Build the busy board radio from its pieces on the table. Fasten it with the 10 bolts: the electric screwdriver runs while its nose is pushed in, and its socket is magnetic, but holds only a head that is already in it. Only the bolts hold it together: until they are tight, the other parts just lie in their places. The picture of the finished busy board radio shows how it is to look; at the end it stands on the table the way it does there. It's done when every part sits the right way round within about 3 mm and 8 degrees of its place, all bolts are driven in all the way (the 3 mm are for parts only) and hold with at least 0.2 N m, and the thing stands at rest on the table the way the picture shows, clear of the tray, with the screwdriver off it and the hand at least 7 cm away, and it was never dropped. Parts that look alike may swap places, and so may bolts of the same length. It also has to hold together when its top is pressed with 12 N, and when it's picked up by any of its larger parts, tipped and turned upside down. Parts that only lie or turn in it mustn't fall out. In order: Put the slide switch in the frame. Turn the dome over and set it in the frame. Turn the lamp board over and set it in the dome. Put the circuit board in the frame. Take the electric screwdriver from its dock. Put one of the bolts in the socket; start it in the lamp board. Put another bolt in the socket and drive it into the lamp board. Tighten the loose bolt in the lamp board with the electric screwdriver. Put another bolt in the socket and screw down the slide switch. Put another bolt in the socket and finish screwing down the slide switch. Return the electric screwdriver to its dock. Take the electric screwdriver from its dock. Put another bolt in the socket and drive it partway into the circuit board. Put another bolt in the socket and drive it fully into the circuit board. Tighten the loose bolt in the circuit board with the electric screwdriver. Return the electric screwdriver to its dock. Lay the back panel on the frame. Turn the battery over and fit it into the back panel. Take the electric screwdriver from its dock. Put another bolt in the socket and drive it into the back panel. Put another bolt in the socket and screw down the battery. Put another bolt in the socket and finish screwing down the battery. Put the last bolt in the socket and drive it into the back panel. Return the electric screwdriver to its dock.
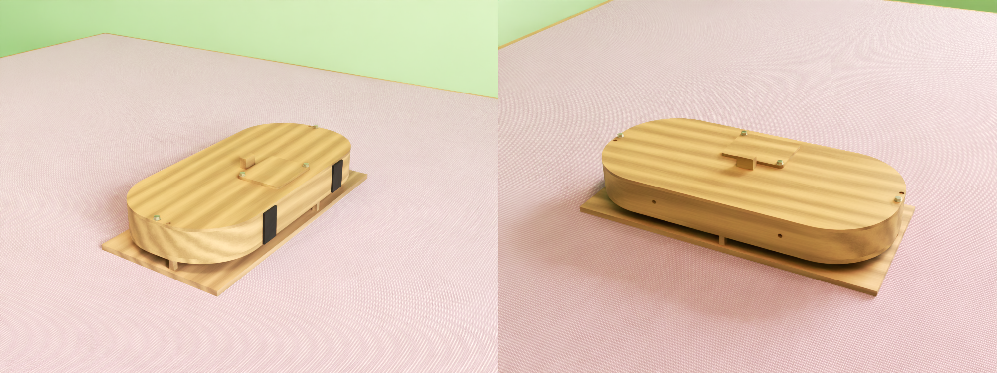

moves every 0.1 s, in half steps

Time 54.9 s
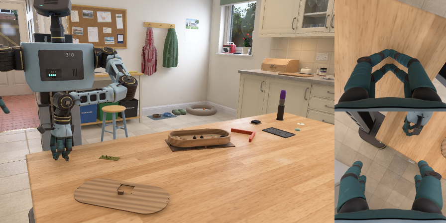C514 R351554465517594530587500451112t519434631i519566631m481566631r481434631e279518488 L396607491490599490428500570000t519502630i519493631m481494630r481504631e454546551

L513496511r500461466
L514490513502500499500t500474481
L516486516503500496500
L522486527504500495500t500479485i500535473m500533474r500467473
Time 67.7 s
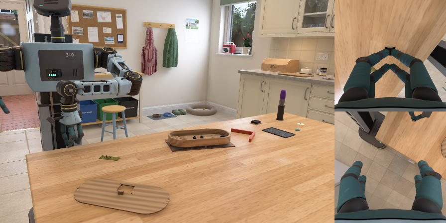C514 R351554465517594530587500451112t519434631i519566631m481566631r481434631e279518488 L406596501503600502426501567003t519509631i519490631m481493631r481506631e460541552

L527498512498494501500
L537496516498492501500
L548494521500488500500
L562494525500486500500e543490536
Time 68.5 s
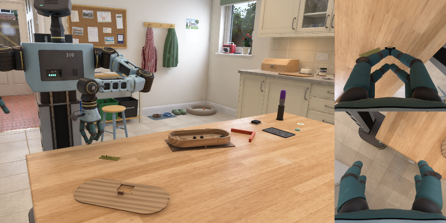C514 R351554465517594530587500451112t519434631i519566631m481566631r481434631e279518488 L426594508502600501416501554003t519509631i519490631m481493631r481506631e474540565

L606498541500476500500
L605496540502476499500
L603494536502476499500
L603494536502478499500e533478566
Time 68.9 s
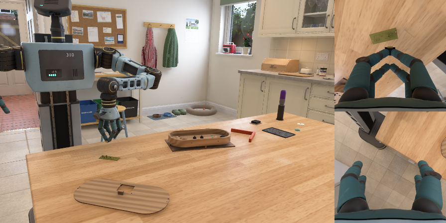C514 R351554465517594530587500451112t519434631i519566631m481566631r481434631e278518488 L442594514501600501410501544003t519509631i519490631m481493631r481506631e482538579

L602494534500478500500
L603492536500476500500
L604490538500476500500
L604492538502476499500
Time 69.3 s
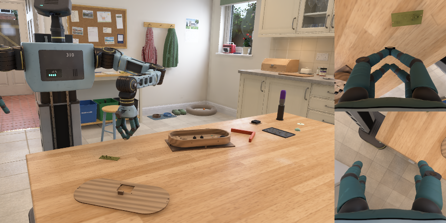C514 R351554465517594530587500451112t519434631i519566631m481566631r481434631e278518488 L462593520501600502404500529003t519509631i519490631m481493631r481506631e487534591

L604492538500476500500
L603494536500476500500
L602494534499476498500
L601494533501478497500
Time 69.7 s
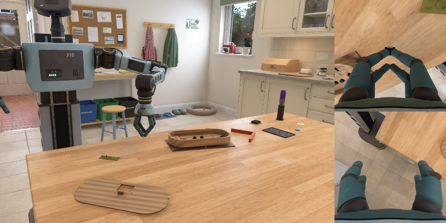C514 R351554465517594530587500451112t519434631i519566631m481566631r481434631e279518488 L480592526500600502401500515003t519509631i519490631m481493631r481506631e488531601

L603492532501478497500
L605492535502478499500e503480526
L604490538500476500500
L605490540499476498500
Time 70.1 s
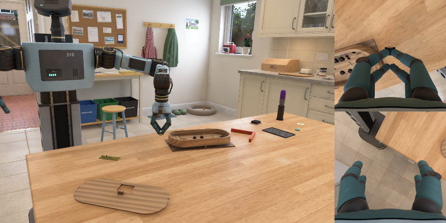C514 R351554465517594530587500451112t519434631i519566631m481566631r481434631e279518488 L496591531500600503400500503003t519509631i519490631m481493631r481506631e489528606

L603490541499476498500
L601492537501478497500
L597492533502478499500
L589492528500480500500
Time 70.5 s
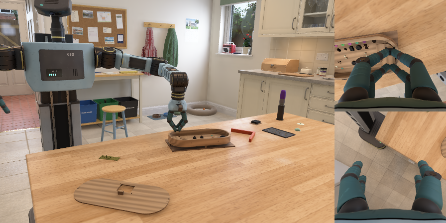C514 R351554465517594530587500451112t519434631i519566631m481566631r481434631e278518488 L516589538500600503401500488003t519509631i519490631m481493631r481506631e489527608

L577494523499482498500
L564494519499486498500
L553494516501488497500
L540494514501490497500
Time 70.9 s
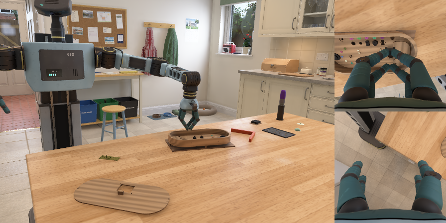C514 R351554465517594530587500451112t519434631i519566631m481566631r481434631e278518488 L528588542499600502402499478003t519509631i519490631m481493631r481506631e489527605

L529496511
L516498507
L507498505
hold
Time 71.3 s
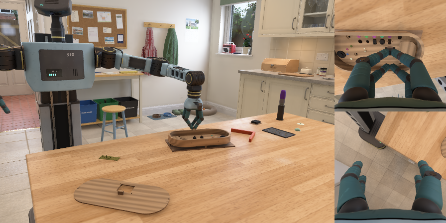C514 R351554465517594530587500451112t519434631i519566631m481566631r481434631e278518488 L532588543500600503403500475002t519509631i519490631m481493631r481506631e489527604

hold
hold
L498500501500498500500
hold
hold
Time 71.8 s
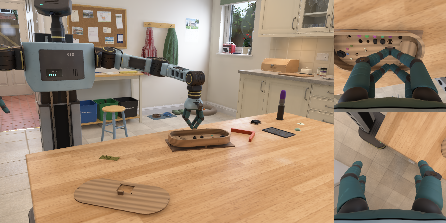C514 R351554465517594530587500451112t519434631i519566631m481566631r481434631e278518488 L532588543500600503403500475002t519509631i519490631m481493631r481506631e489527604

hold
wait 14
L498504501
L497512502
L497524504
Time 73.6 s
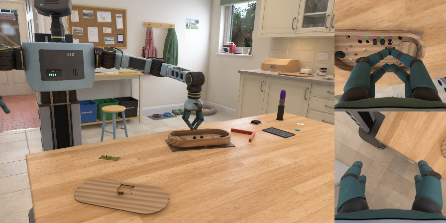C514 R351554465517594530587500451112t519434631i519566631m481566631r481434631e278518488 L532589543500600503403500475002t519509631i519490631m481493631r481506631e489527604

L497534504
L499542503
L500546500
L500546500
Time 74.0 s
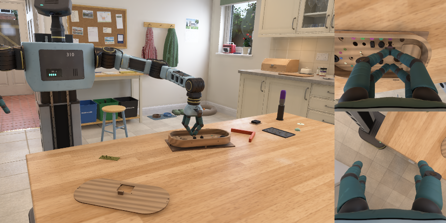C514 R351554465517594530587500451112t519434631i519566631m481566631r481434631e278518488 L532597543499600503403500474002t519509631i519490631m481493631r481506631e489529603

L499542498
L498532501
L498520501
L497510504
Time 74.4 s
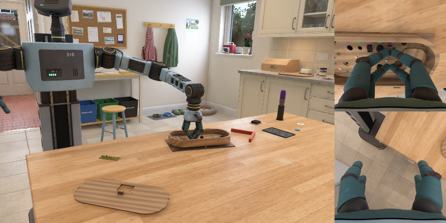C514 R351554465517594530587500451112t519434631i519566631m481566631r481434631e278518488 L532602543500600503403500475002t519509631i519490631m481493631r481506631e488532602

hold
L498500501
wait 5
L499500503
L499502503
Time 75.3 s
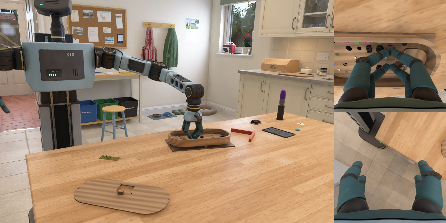C514 R351554465517594530587500451112t519434631i519566631m481566631r481434631e278518488 L532603543500600503403500475002t519509631i519490631m481493631r481506631e488532602

L497504504
L497506502
L498504501499498498500
L500504500
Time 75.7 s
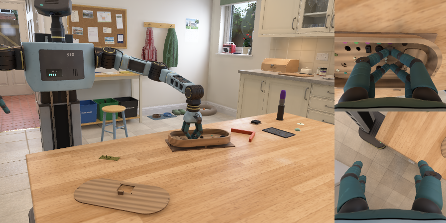C514 R351554465517594530587500451112t519434631i519566631m481566631r481434631e278518488 L532604543500600503403501474002t519509631i519490631m481493631r481506631e488532602

hold
L499500503500500500500
L497500504
hold
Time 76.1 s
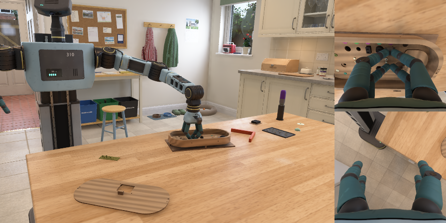C514 R351554465517594530587500451112t519434631i519566631m481566631r481434631e278518488 L532604543500600502404501474002t519509631i519490631m481493631r481506631e488532602

hold
L497500502
hold
hold
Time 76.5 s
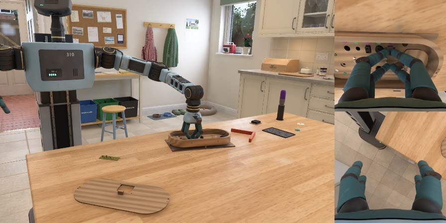C514 R351554465517594530587500451112t519434631i519566631m481566631r481434631e278518488 L532604543500600502404501474002t519509631i519490631m481493631r481506631e488532602

L497500499e502494492
L499500498
L502500499
L501500502
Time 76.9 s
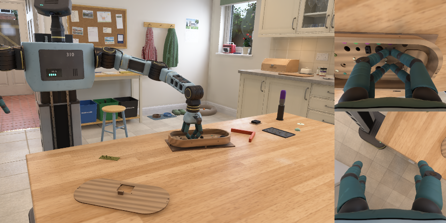C514 R351554465517594530587500451112t519434631i519566631m481566631r481434631e279518488 L532604543500600502403501474002t519509631i519490631m481493631r481506631e488532602

L502500503
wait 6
L499502503
hold
L499504503
L498508501
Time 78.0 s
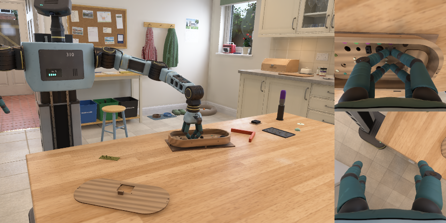C514 R351554465517594530587500451112t519434631i519566631m481566631r481434631e278518488 L532604543500600502403501474002t519509631i519491631m481493631r481506631e488532602

L499500503
hold
hold
hold
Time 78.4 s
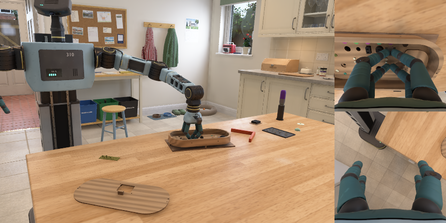C514 R351554465517594530587500451112t519434631i519566631m481566631r481434631e279518488 L532604543500600502403501474002t519509631i519491631m481493631r481506631e488532602

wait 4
L498500501
hold
hold
L499500503
hold
L497500504
hold
L497498502
L496500500
hold
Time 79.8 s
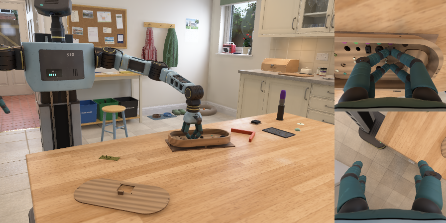C514 R351554465517594530587500451112t519434631i519566631m481566631r481434631e278518488 L532604543500600502404501474002t519509631i519490631m481493631r481506631e488532602

L498500501
hold
L501502502
hold
hold
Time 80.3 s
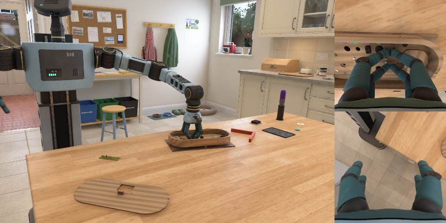C514 R351554465517594530587500451112t519434631i519566631m481566631r481434631e279518488 L532604543500600502403501474002t519509631i519490631m481493631r481506631e488532602

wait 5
L499502503
L499504503
L499506503
L501508502
L500500500
hold
hold
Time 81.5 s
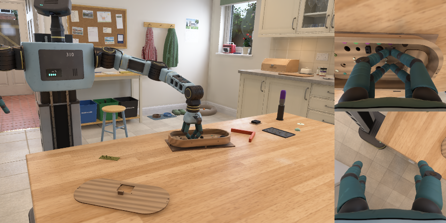C514 R351554465517594530587500451112t519434631i519566631m481566631r481434631e279518488 L532604543500600502403501474002t519509631i519491631m481493631r481506631e488532602

hold
L499500503
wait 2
L498498501
hold
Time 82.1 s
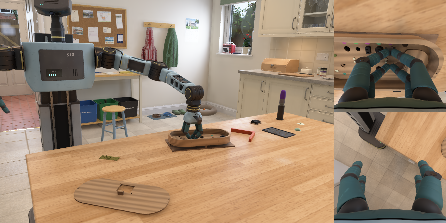C514 R351554465517594530587500451112t519434631i519566631m481566631r481434631e279518488 L532604543500600502403501474002t519509631i519491631m481493631r481506631e488532602

L500498500
L501498502
hold
L498500505
L496500505
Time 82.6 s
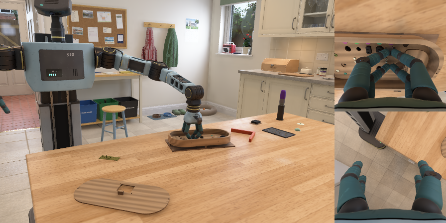C514 R351554465517594530587500451112t519434631i519566631m481566631r481434631e278518488 L532604543500600502403501474002t519509631i519491631m481493631r481506631e488532602

L494500501
L495500498
L498500497
hold
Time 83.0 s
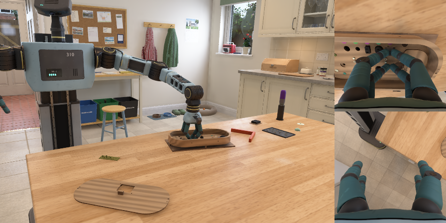C514 R351554465517594530587500451112t519434631i519566631m481566631r481434631e278518488 L532604543500600502404501474002t519509631i519490631m481493631r481506631e488532602

L502500499
hold
L502500503
L500500504
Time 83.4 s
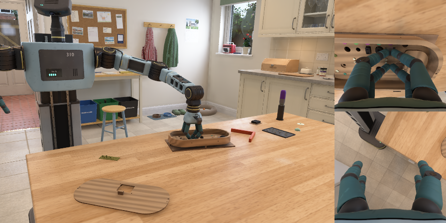C514 R351554465517594530587500451112t519434631i519566631m481566631r481434631e279518488 L532605543500600502403501474002t518509631i519491631m481493631r481506631e488532601

L500500504
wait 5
L499500503
L501502502
L501504502
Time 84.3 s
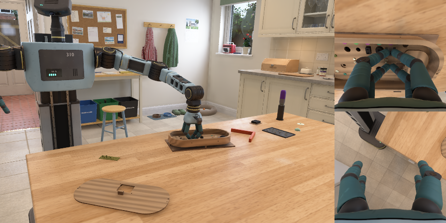C514 R351554465517594530587500451112t519434631i519566631m481566631r481434631e278518488 L532605543500600502403501474002t519510631i519491631m481493631r481506631e488532602

L501506502
L499498503
hold
hold
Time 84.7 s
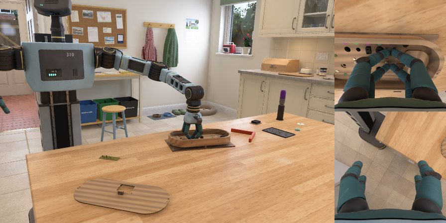C514 R351554465517594530587500451112t519434631i519566631m481566631r481434631e279518488 L532605543500600502403501474002t519510631i519491631m481493631r481506631e488532601

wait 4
L500500500
hold
hold
L499500503
